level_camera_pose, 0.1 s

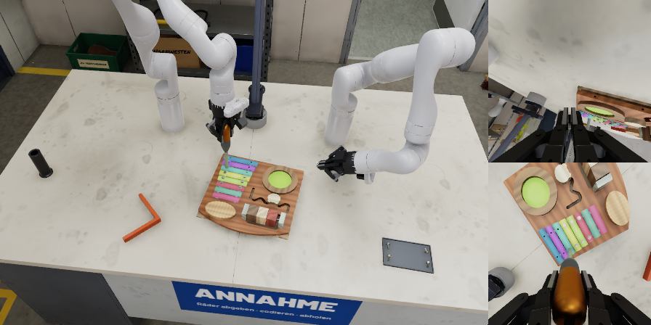R -62 902 916, 1 100 -1, -72 0 -69, 34. L 277 1018 878, -63 62 46, -34 31 -89, 4. Camera 1103, 0 75 66, 100 0 0
R485725479501600499428500431034 L569754470437562546466531411004

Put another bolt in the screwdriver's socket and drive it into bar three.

R484726479502600499428501431000 L565754475436557552453525415000
